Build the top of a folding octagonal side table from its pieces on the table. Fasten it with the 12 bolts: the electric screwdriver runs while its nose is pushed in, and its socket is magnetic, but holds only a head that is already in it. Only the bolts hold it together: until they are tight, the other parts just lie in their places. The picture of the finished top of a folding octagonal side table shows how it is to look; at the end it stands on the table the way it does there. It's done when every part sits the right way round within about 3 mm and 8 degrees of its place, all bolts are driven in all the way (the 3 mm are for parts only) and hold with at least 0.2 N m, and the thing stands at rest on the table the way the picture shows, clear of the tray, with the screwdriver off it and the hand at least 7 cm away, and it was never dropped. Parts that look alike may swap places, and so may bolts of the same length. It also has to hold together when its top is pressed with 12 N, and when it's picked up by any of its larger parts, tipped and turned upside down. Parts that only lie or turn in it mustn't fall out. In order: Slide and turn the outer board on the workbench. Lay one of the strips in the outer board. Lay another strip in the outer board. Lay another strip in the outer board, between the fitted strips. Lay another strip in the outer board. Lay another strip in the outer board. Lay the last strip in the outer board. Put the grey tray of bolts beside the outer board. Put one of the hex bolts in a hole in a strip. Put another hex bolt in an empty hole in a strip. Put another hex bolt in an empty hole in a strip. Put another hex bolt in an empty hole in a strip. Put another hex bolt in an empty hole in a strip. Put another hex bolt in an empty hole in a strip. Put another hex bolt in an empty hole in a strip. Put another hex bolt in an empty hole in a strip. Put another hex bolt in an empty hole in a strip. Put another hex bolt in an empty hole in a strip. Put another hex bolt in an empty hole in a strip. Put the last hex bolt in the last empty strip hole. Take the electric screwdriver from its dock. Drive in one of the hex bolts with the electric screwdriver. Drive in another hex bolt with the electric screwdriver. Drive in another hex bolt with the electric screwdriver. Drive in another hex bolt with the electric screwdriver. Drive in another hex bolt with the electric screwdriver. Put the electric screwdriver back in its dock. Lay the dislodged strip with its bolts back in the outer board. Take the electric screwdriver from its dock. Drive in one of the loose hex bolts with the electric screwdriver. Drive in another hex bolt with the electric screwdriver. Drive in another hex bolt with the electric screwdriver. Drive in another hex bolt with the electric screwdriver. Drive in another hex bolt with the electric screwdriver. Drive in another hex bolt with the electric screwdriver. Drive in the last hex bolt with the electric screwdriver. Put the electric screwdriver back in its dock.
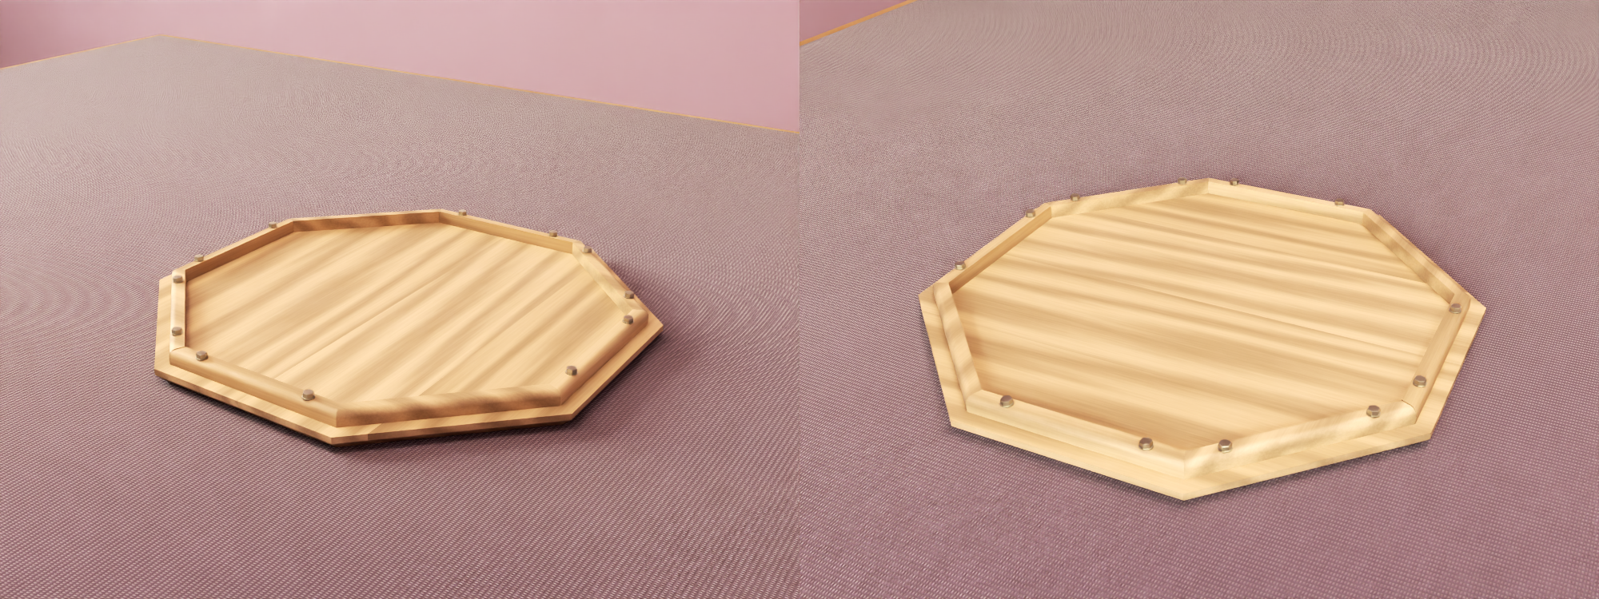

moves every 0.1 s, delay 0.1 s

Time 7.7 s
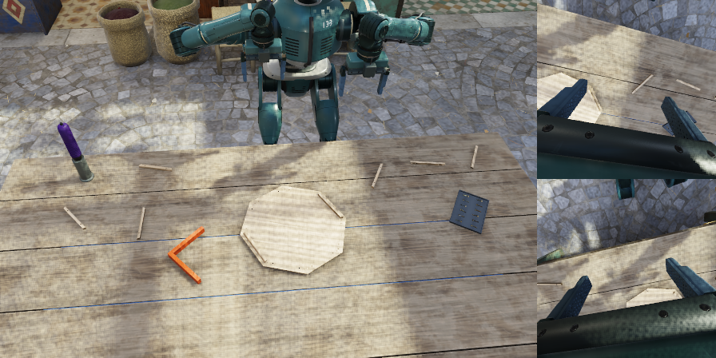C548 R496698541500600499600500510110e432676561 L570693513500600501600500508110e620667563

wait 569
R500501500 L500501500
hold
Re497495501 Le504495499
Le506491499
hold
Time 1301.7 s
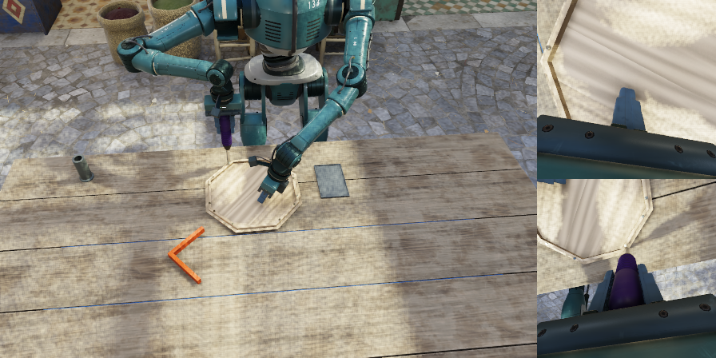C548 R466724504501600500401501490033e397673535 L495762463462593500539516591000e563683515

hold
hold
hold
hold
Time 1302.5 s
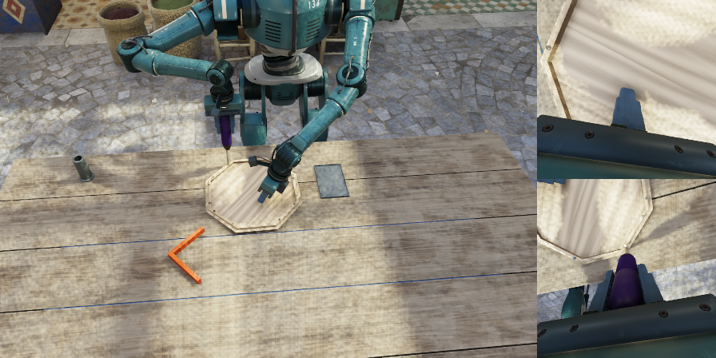C548 R466724504501600500400501490033e397673535 L495762463462593500539516591000e563683515

hold
hold
hold
hold
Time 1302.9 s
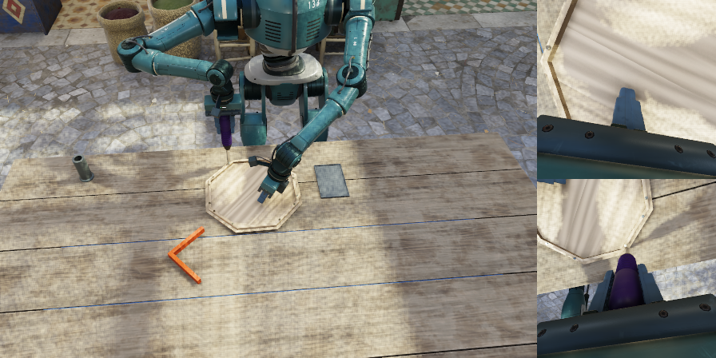C548 R466724504500600500400500490033e397673535 L495762463462593500539516591000e563683515

hold
hold
hold
hold
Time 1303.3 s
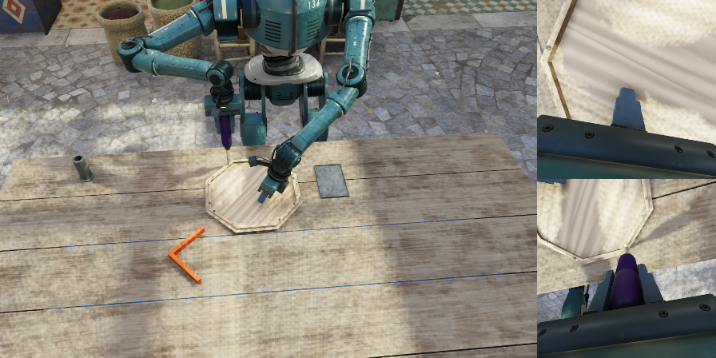C548 R466724504500600500400500490033e397673535 L495762463462593500539516591000e563683515

hold
hold
hold
hold
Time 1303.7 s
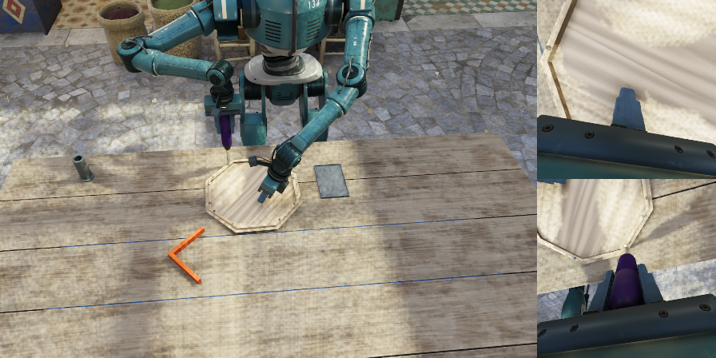C548 R466724504501600500400501490033e397673535 L495762463462593500539516591000e563683515

hold
hold
hold
hold
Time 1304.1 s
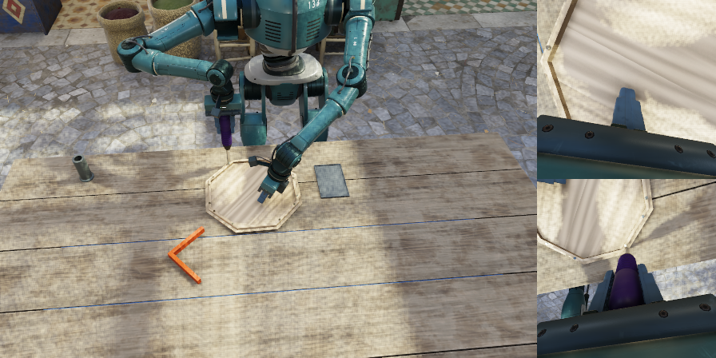C548 R466724504500600500400500490033e397673535 L495762463462593500539516591000e563683515

hold
hold
hold
hold
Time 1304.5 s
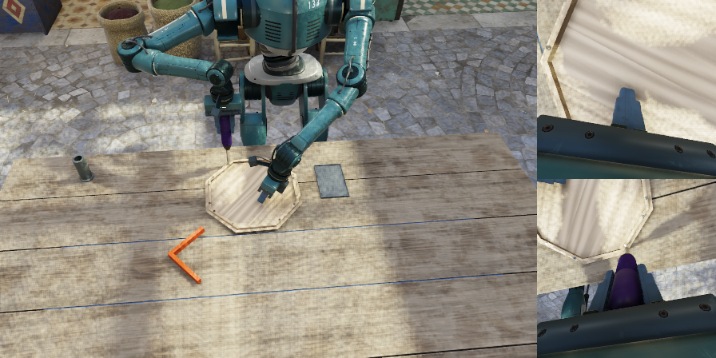C548 R466724504500600500400500490033e397673535 L495762463462593500539516591000e563683515

hold
hold
hold
hold
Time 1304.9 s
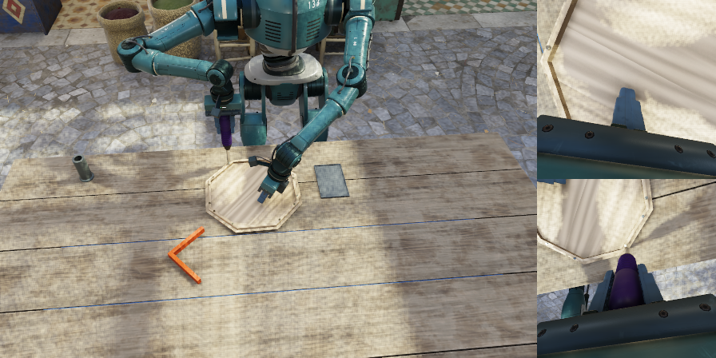C548 R466724504500600500400500490033e397673535 L495762463462593500539516591000e563683515

hold
hold
hold
hold
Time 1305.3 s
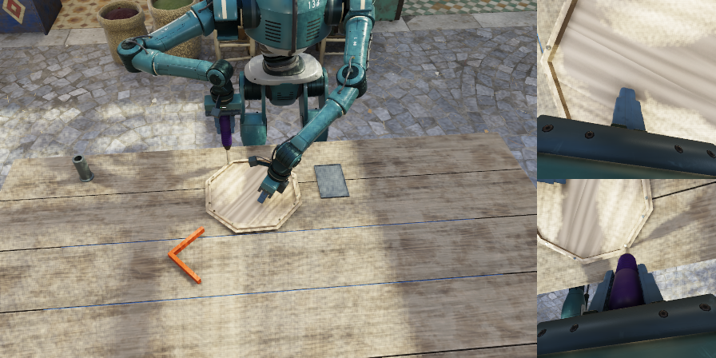C548 R466724504500600500401500490033e397673535 L495762463462593500539516591000e563683515

hold
hold
hold
hold
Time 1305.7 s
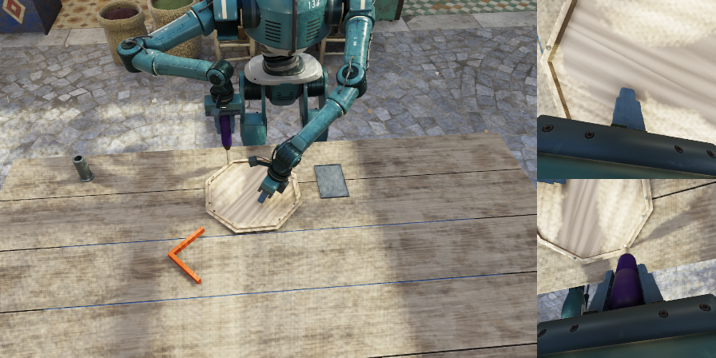C548 R466724504500600500401500490033e397673535 L495762463462593500539516591000e563683515

hold
hold
hold
hold
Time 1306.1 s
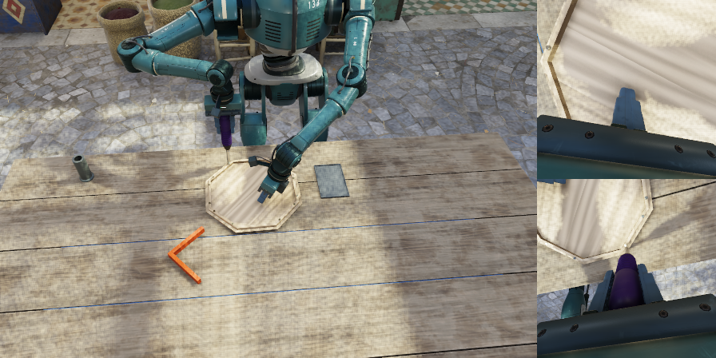C548 R466724504501600500400500490033e397673535 L495762463462593500539516591000e563683515

hold
hold
hold
hold
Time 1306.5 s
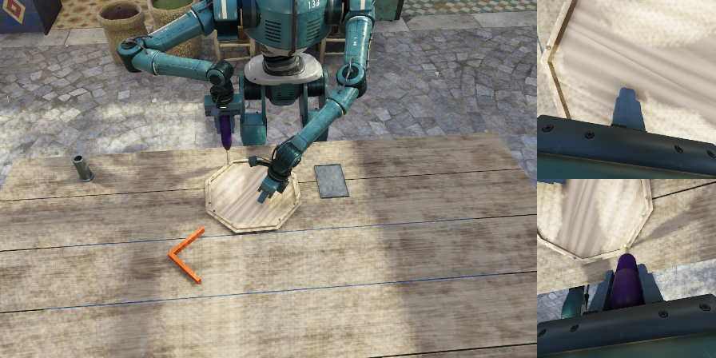C548 R466724504501600500400501490033e397673535 L495762463462593500539516591000e563683515

hold
hold
hold
hold
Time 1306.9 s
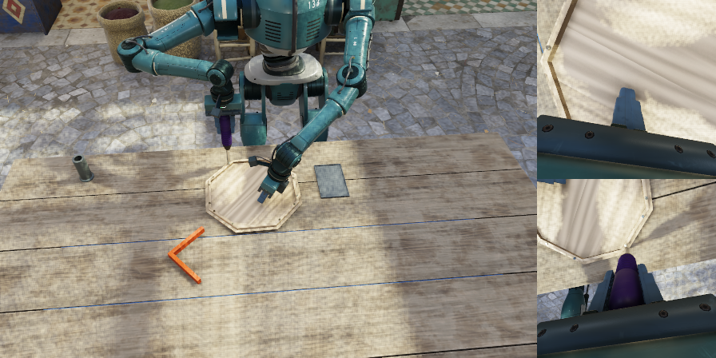C548 R466724504500600500400500490033e397673535 L495762463462593500539516591000e563683515

hold
hold
hold
hold
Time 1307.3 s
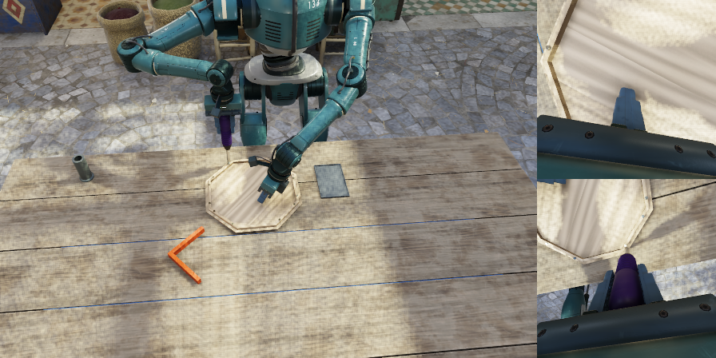C548 R466724504500600500400500490033e397673535 L495762463462593500539516591000e563683515

hold
hold
hold
hold
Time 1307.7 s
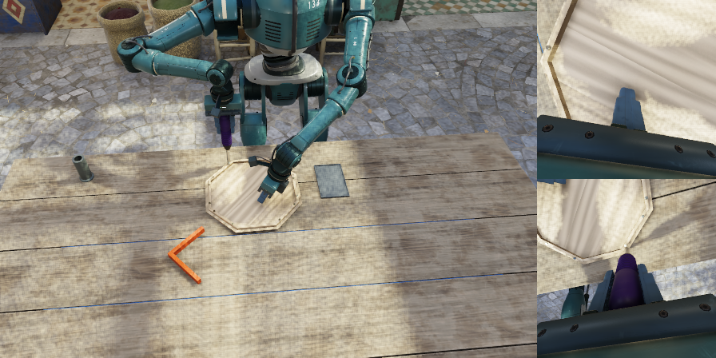C548 R466724504500600500400500490033e397673535 L495762463462593500539516591000e563683515

hold
hold
hold
hold
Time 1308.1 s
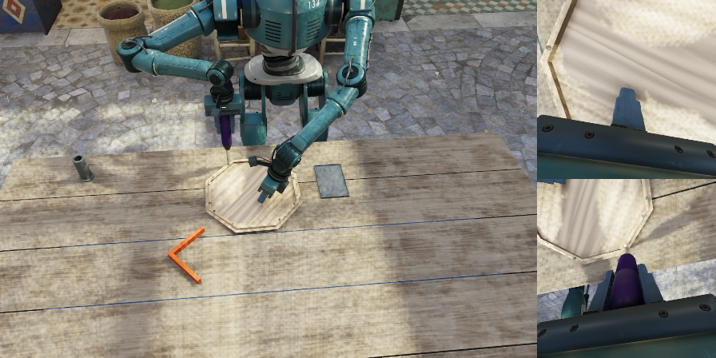C548 R466724504501600500400501490033e397673535 L495762463462593500539516591000e563683515

hold
hold
hold
hold
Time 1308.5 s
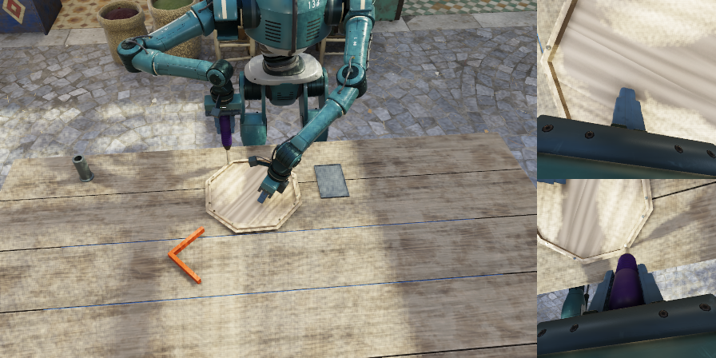C548 R466724504500600500400500490033e397673535 L495762463462593500539516591000e563683515

hold
hold
hold
R499502499
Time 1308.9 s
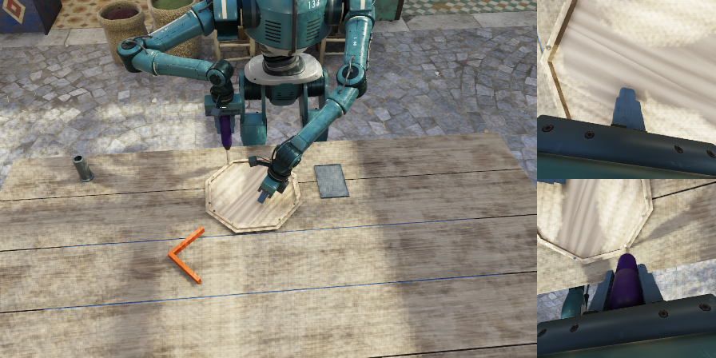C548 R466724504500600500400500490033e397673535 L495762463462593500539516591000e563683515

R499498499
R499491499
R499485499
R500479498
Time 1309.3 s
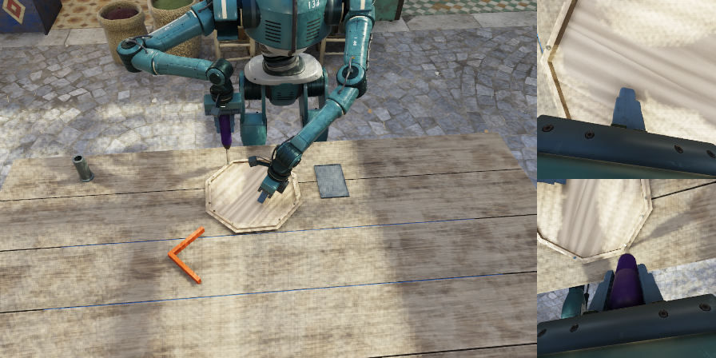C548 R466722504500600500400500490033e397672535 L495762463462593500539516591000e563683515

R500477497499500500500
R500480496497500500500e500490498
R501487495496500500500
R501494495497500500500
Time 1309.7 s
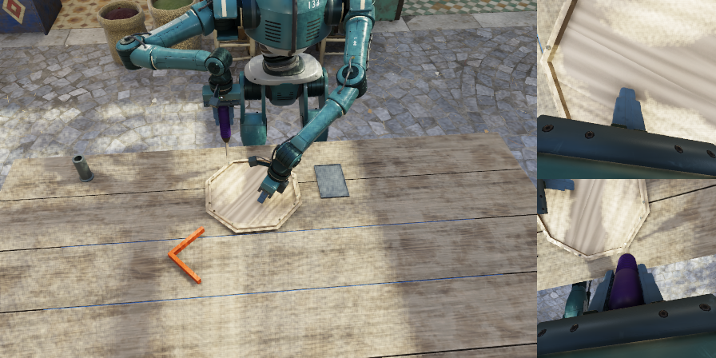C548 R466714503500600497400500490033e397669534 L495762463462593500539516591000e563682515

hold
hold
hold
hold
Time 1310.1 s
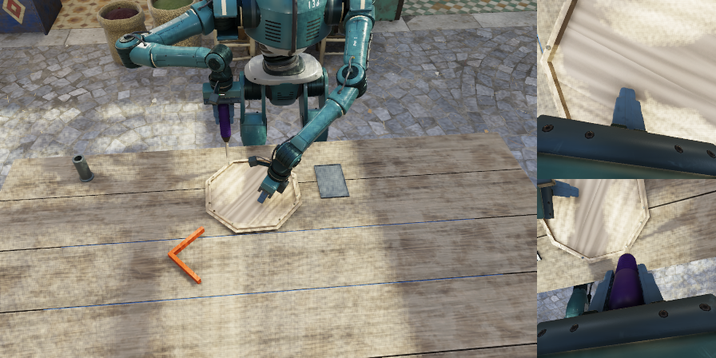C548 R466713502500600495400500490033e397669534 L495762463462593500539516591000e563682515

hold
hold
hold
hold
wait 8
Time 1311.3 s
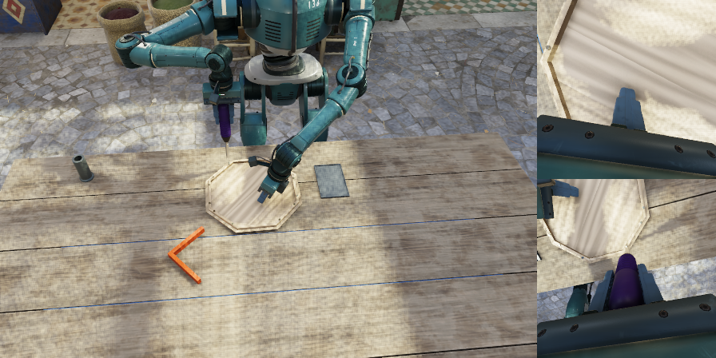C548 R466713502500600495400500490033e397669534 L495762463462593500539516591000e563682515

hold
hold
hold
hold
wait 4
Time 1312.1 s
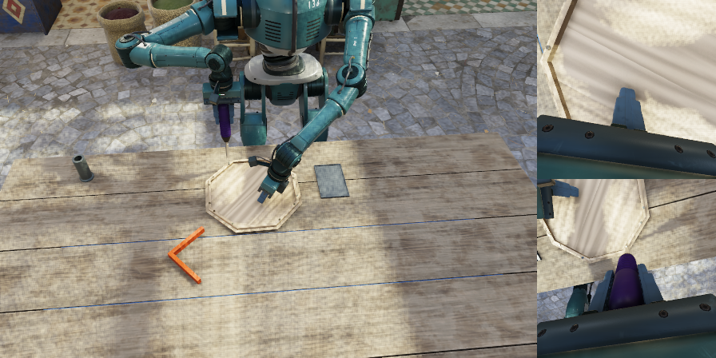C548 R466713502500600495400500490033e397669534 L495762463462593500539516591000e563682515

hold
hold
hold
hold
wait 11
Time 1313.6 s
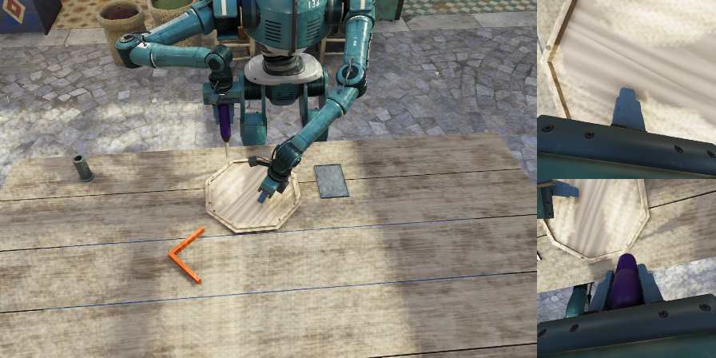C548 R466713502500600495400500490033e397669534 L495762463462593500539516591000e563682515

hold
hold
hold
hold
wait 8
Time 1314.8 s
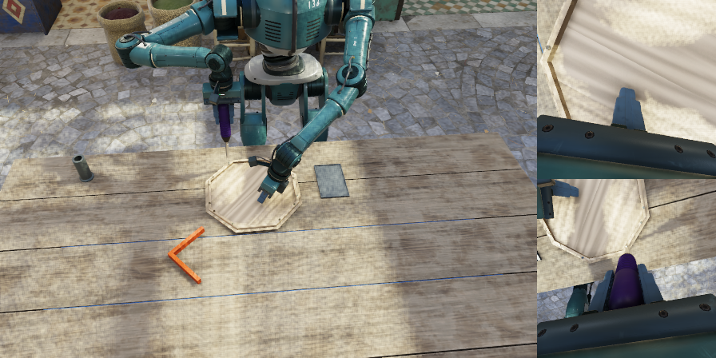C548 R466713502500600495400500490033e397669534 L495762463462593500539516591000e563682515

hold
hold
hold
hold
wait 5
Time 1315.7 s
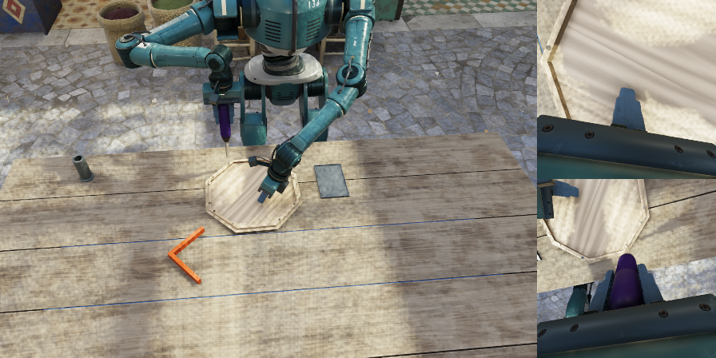C548 R466713502500600495400500490033e397669534 L495762463462593500539516591000e563682515

hold
hold
hold
hold
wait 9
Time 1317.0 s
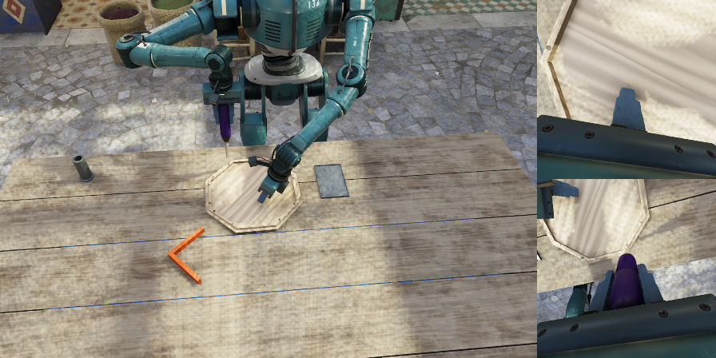C548 R466713502500600495400500490033e397669534 L495762463462593500539516591000e563682515

hold
hold
hold
hold
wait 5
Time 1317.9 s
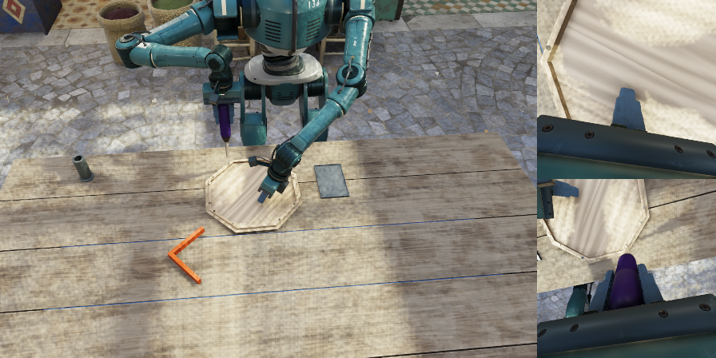C548 R466713502500600495400500490033e397669534 L495762463462593500539516591000e563682515

hold
hold
hold
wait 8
R500502499
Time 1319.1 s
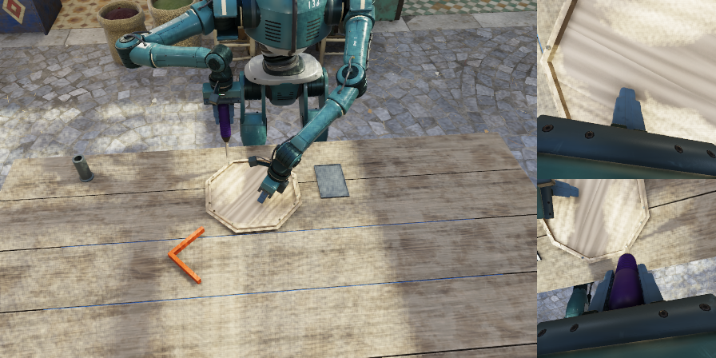C548 R466713502500600495400500490033e397669534 L495762463462593500539516591000e563682515

R500505499
R500509499
R501512499
R501511499
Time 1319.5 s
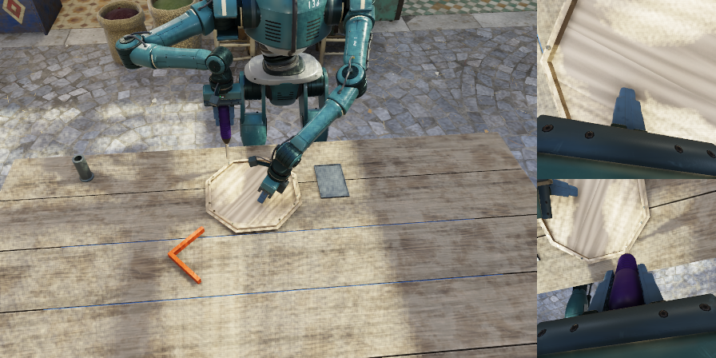C548 R466717502500600495400500490033e397670534 L495762463462593500539516591000e563682515

R500508499
R499504499
hold
R500500499
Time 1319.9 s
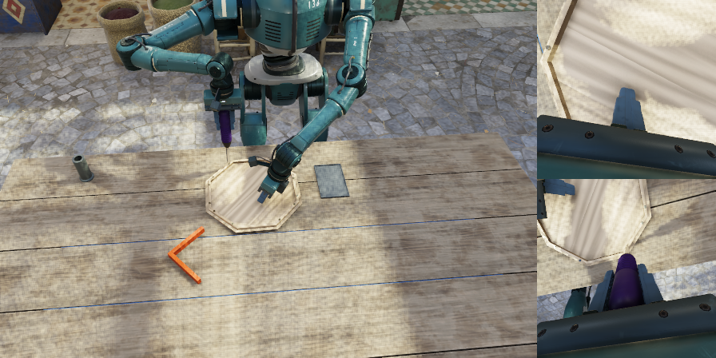C548 R466719502500600495400500490033e397671534 L495762463462593500539516591000e563682515

hold
hold
hold
hold
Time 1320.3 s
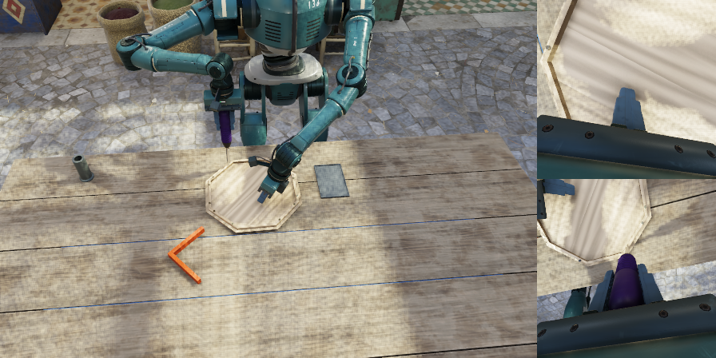C548 R466719502500600495400500490033e397671534 L495762463462593500539516591000e563682515

hold
hold
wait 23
R500500499
R500501499
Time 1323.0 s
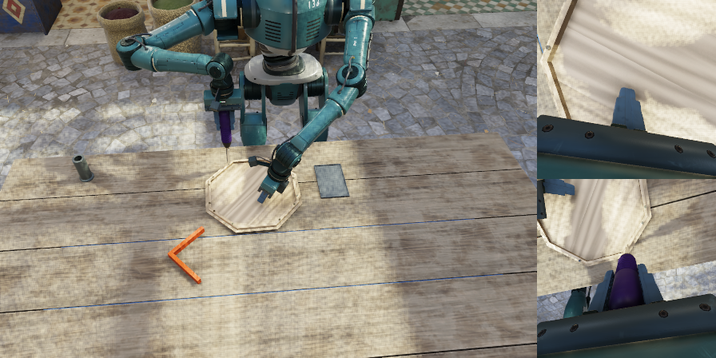C548 R466719502500600495400500490033e397671534 L495762463462593500539516591000e563682515

R500502499
R500504499
R500505499
R500505499
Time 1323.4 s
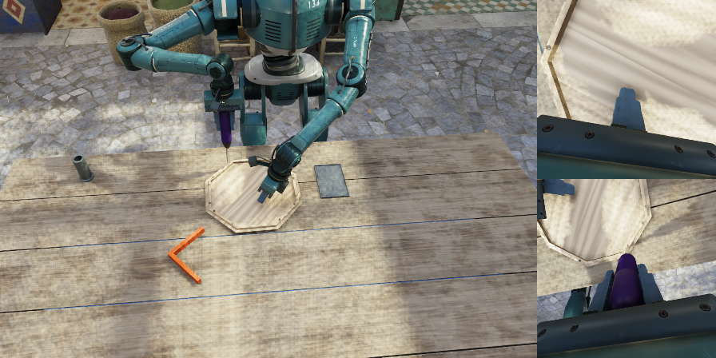C548 R466720502500600496400500490033e397671534 L495762463462593500539516591000e563682515

R499505499
R499505500
hold
R500504500
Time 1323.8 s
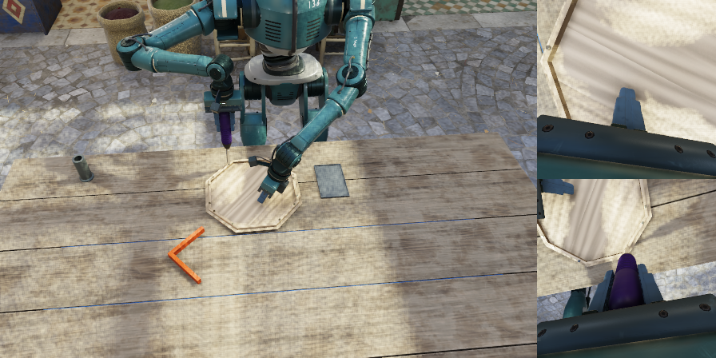C548 R466720502500600495401500490033e397672535 L495762463462593500539516591000e563682515

hold
hold
hold
hold
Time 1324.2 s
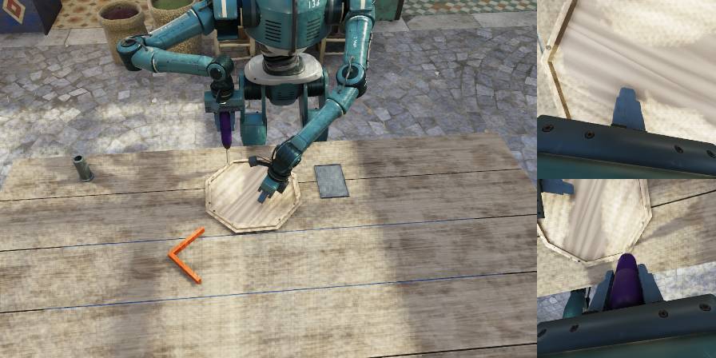C548 R466721502500600495401500490033e397672534 L495762463462593500539516591000e563682515

hold
hold
R500504499
hold
